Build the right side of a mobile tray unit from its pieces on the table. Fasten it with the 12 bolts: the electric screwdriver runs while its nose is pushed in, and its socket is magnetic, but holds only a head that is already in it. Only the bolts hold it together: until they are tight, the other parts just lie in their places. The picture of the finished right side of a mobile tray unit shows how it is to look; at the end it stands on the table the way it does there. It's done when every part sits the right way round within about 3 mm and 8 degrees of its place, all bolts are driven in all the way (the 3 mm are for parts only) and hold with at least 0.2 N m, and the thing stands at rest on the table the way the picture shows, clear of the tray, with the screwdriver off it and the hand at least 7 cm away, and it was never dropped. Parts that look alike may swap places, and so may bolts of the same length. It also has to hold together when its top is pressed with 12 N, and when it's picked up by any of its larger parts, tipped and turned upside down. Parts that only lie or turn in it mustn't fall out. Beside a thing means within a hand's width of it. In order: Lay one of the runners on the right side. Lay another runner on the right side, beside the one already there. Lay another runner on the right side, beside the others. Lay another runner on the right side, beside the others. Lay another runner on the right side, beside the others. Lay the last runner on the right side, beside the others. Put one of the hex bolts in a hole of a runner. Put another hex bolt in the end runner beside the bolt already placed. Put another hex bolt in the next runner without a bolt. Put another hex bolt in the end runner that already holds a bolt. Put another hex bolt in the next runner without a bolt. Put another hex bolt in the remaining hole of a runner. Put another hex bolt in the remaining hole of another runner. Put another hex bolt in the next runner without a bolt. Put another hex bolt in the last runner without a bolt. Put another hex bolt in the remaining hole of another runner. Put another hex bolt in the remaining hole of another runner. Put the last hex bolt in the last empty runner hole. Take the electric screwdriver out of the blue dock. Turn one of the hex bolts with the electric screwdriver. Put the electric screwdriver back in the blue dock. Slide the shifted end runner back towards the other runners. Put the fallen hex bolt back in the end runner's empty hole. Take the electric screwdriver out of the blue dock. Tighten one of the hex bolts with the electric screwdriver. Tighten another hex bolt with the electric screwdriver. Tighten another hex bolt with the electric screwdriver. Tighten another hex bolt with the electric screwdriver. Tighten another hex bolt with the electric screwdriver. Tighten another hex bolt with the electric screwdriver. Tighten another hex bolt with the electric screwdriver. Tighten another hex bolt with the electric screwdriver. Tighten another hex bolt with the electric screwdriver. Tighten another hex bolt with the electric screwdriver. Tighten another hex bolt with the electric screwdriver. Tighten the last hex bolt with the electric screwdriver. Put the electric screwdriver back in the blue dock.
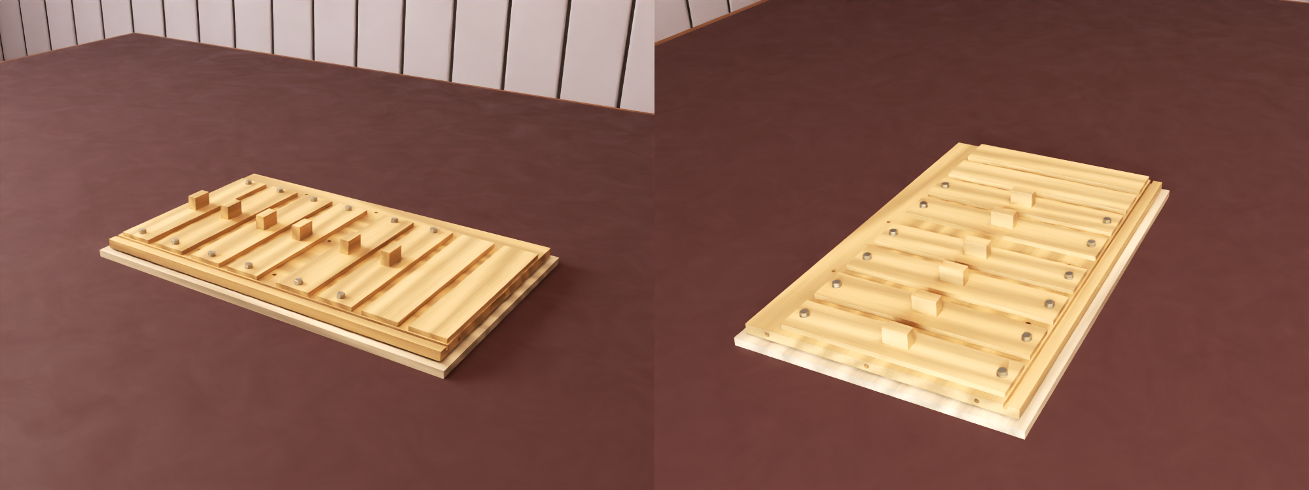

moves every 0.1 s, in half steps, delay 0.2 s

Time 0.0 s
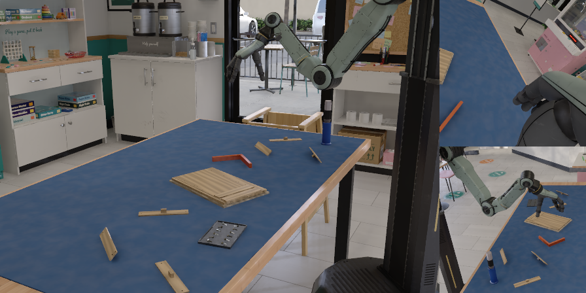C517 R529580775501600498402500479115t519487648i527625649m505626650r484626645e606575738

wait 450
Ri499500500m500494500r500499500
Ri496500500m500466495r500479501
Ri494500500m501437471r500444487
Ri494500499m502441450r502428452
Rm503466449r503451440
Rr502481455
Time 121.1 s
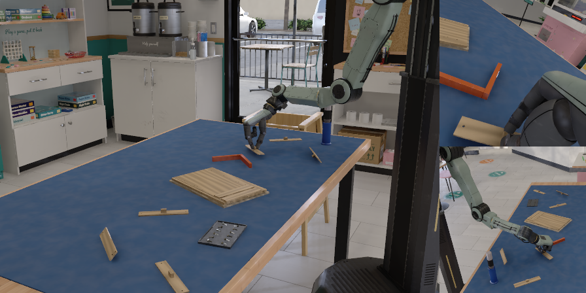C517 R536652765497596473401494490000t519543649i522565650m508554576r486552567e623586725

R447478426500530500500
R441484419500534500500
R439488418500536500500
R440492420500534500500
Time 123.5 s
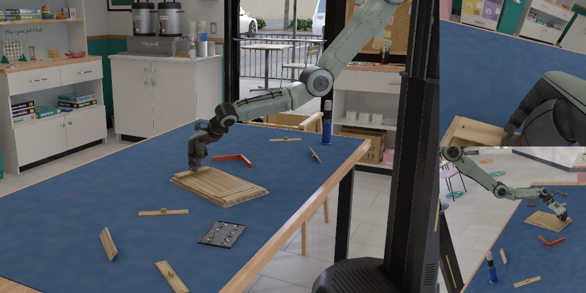C517 R473651689476596489454498589000t519544649i522565650m508554576r486552567e585571684

hold
hold
hold
hold
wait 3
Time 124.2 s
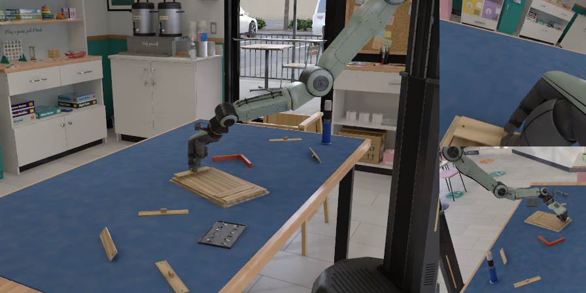C517 R473651689476596489453498588000t519544649i522565650m508554576r486552567e585571684

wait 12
R502500499499502498500
R503502501498504496500
R503504501498504496500
R503508501500502496500
R502506499500502496500
R502506499
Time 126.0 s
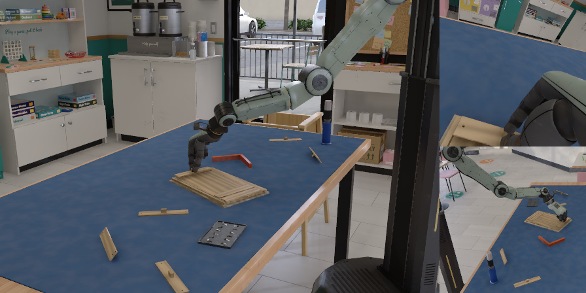C517 R474651689477597489456500590000t519544649i522565650m508554576r486552567e583570684

R500504500
R500504500
hold
hold
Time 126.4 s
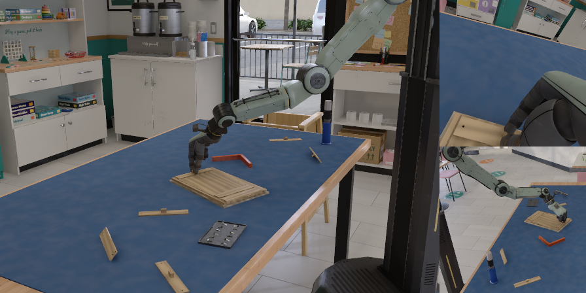C517 R474652689479597489456501590000t519544649i522565650m508554576r486552567e582569683

Rt501515495
hold
hold
Rt502515495
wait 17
Rt501508497i501493497
Rt500501500i500499500
Rt500499500i500501500
hold
Rt500499500i500501500
Rt500499500i500501500
Rt500495500i499505500m500500501r500500501
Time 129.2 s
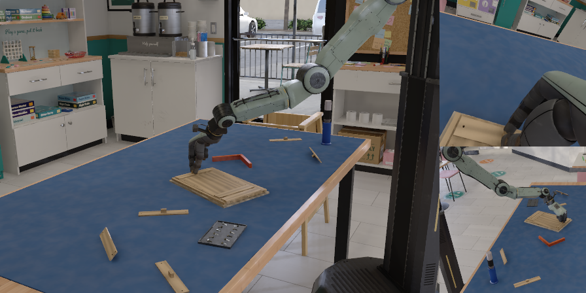C517 R474653689479597489456501590000t519545648i523564650m508554575r486552567e581569683

Rt500493500i499507500m500499506r500498505
Rt500492500m500499505r500499506
Rt500497501i499505501m500498509r500499506
R500498500t500501501i499504501m500499508r500499506
R500496500i499504501m500500507r500499505
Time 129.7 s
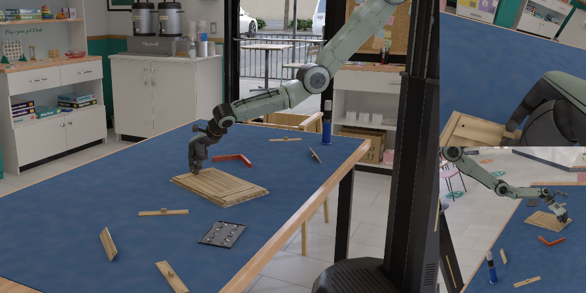C517 R474653689479597489456501590004t519538648i522570649m508553581r486550572e582569683

R500492500r500499504
R500486500i500499500m500500502
R502480499i500499500r500499502
R499474498
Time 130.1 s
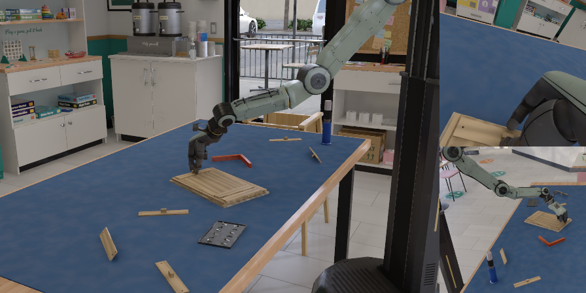C517 R474652689479597489456501590004t519540649i521574650m508553589r486549579e582569684

R499480498
R500492500
hold
hold
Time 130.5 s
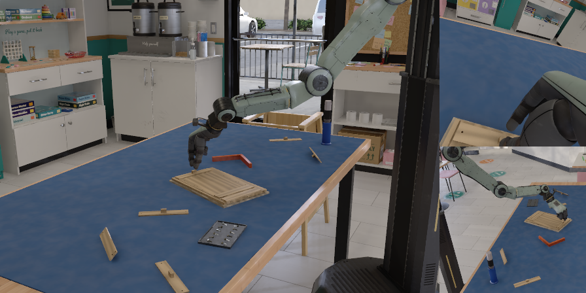C517 R474647689479597489456501590003t519540649i521573650m508552590r486548580e584571684

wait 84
R505500502500498500500t500498500i500502500
R512498507500496500500t500495500i499505500
R525496515500494500500t500499500i500501500
R542492522502490499500t500497500i499503500
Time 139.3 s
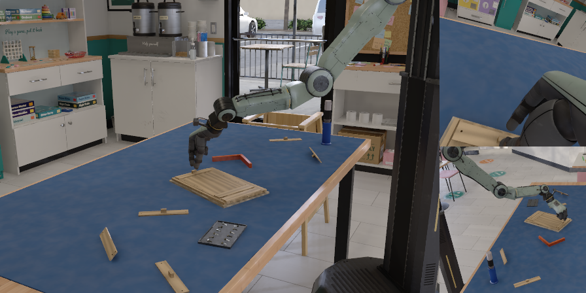C517 R475647689480597489455501590005t519539649i521574650m508552590r486548580e585571684

R557490531501486497500t500497500i499503500
R567490539501482497500
R574490542503480496500i500502500
R580492546503478496500
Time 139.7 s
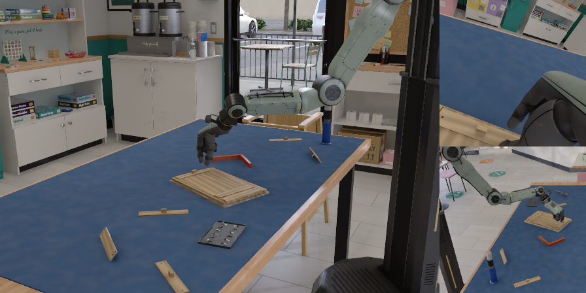C517 R485645694482598488448501585011t519535649i520578650m508552590r486548580e597580688

R582494547503476496500
R583498549503478496500
R583500549503478496500
R583504549504476498500
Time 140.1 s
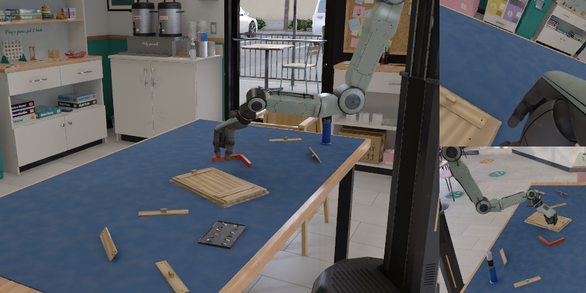C517 R503643704486598487434501575012t519534649i521579650m508552590r486548580e617589694

R586504550504478498500
R586502550503478496500
R585502548503478496500
R587504547505478497500
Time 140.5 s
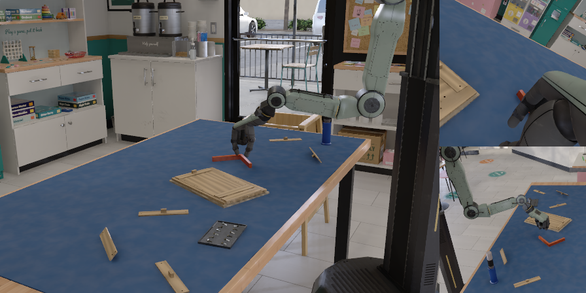C517 R523644714490599487422500562012t519534649i521579650m508552590r486548580e637593696

R590504548505478497500
R588502549504478498500
R585504548504478498500
R582504547505478497500
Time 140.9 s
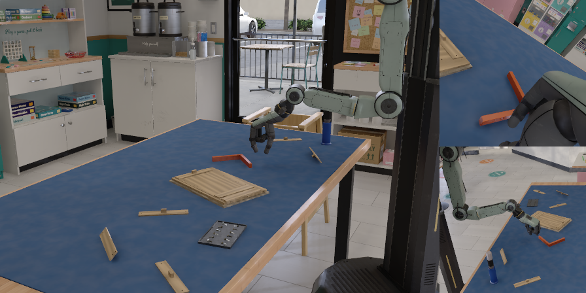C517 R543644724494599489412500548012t519534649i521579650m508552590r486548580e654594693

R582504547505478497500
R579504544505478497500
R575504542505480497500
R573508541505480497500
